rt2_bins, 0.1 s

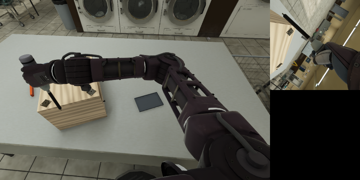R 532 112 344, 94 19 -27, -22 97 -8, 0, tips 30 53 86, 17 30 59, 5 29 59, -7 26 55, -18 25 53. Base. Head -26 51. Camera 120 -35 632, 56 -27 -78, -44 -90 0

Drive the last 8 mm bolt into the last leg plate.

0 131 141 133 128 118 132 255 128 128 128 128 128 128 128 128 128 127 128 127 128 128 128 128 128 128 128 128
